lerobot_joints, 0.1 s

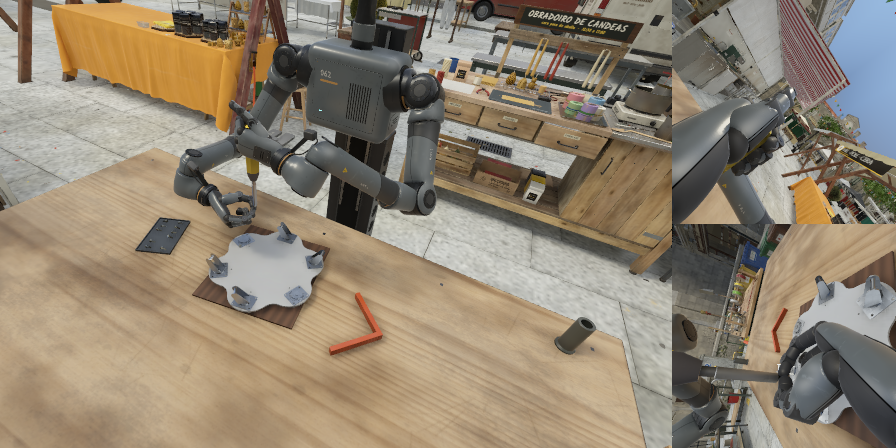R joints 11 24 -8 96 103 -81 39, 477 -64 142, -57 82 10, 71 55 -44, 0, tips 18 39 107, 24 52 108, 6 44 69, -13 41 61. L joints 27 22 -23 112 117 -52 31, 436 -106 368, -69 -70 16, -72 68 -15, 0, tips 69 -94 79, 24 -42 75, 6 -40 73, -13 -37 69. Torso joints 638. Camera 1036 405 690, -72 -30 -63, -46 88 11
{"right_j1.pos": 10.8, "right_j2.pos": 24.2, "right_j3.pos": -7.8, "right_j4.pos": 96.0, "right_j5.pos": 103.0, "right_j6.pos": -81.2, "right_j7.pos": 39.1, "right_grip.pos": 0, "right_thumb_x.pos": 18.3, "right_thumb_y.pos": 39.1, "right_thumb_z.pos": 107.1, "right_index_x.pos": 24.4, "right_index_y.pos": 52.3, "right_index_z.pos": 108.4, "right_middle_x.pos": 5.6, "right_middle_y.pos": 44.0, "right_middle_z.pos": 68.7, "right_ring_x.pos": -13.3, "right_ring_y.pos": 40.8, "right_ring_z.pos": 61.3, "left_j1.pos": 27.0, "left_j2.pos": 22.1, "left_j3.pos": -23.3, "left_j4.pos": 112.0, "left_j5.pos": 117.3, "left_j6.pos": -52.2, "left_j7.pos": 30.8, "left_grip.pos": 0, "left_thumb_x.pos": 69.4, "left_thumb_y.pos": -93.6, "left_thumb_z.pos": 79.3, "left_index_x.pos": 24.4, "left_index_y.pos": -42.1, "left_index_z.pos": 75.1, "left_middle_x.pos": 5.6, "left_middle_y.pos": -40.1, "left_middle_z.pos": 72.9, "left_ring_x.pos": -12.7, "left_ring_y.pos": -36.8, "left_ring_z.pos": 69.1, "t1.pos": 637.8}

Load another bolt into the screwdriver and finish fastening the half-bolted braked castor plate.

{"right_j1.pos": 10.9, "right_j2.pos": 24.4, "right_j3.pos": -7.7, "right_j4.pos": 96.0, "right_j5.pos": 103.1, "right_j6.pos": -81.3, "right_j7.pos": 39.2, "right_grip.pos": 0, "right_thumb_x.pos": 19.6, "right_thumb_y.pos": 41.6, "right_thumb_z.pos": 105.9, "right_index_x.pos": 24.5, "right_index_y.pos": 48.8, "right_index_z.pos": 105.4, "right_middle_x.pos": 5.6, "right_middle_y.pos": 43.9, "right_middle_z.pos": 68.1, "right_ring_x.pos": -13.4, "right_ring_y.pos": 40.7, "right_ring_z.pos": 61.4, "left_j1.pos": 27.1, "left_j2.pos": 22.1, "left_j3.pos": -23.3, "left_j4.pos": 112.1, "left_j5.pos": 117.3, "left_j6.pos": -52.3, "left_j7.pos": 30.7, "left_grip.pos": 0, "left_thumb_x.pos": 66.9, "left_thumb_y.pos": -94.7, "left_thumb_z.pos": 78.9, "left_index_x.pos": 24.5, "left_index_y.pos": -42.5, "left_index_z.pos": 70.5, "left_middle_x.pos": 5.6, "left_middle_y.pos": -42.2, "left_middle_z.pos": 67.8, "left_ring_x.pos": -12.8, "left_ring_y.pos": -38.5, "left_ring_z.pos": 64.6, "t1.pos": 637.9}
